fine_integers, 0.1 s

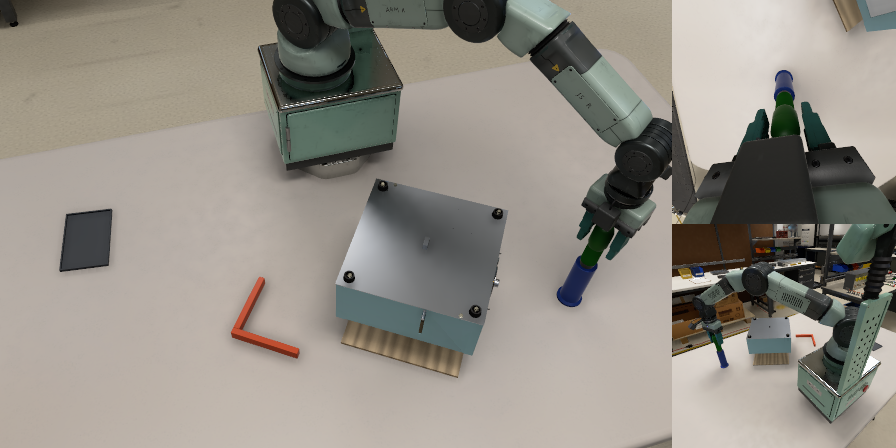R 521 343 184, 0 0 -100, -89 -45 0, 48. Camera 1046 -285 1085, -60 17 -78, 27 96 0
52067,34339,18370,-26766,16408,4,4818

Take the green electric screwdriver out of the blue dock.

52024,34287,17750,-26759,16401,2,4818
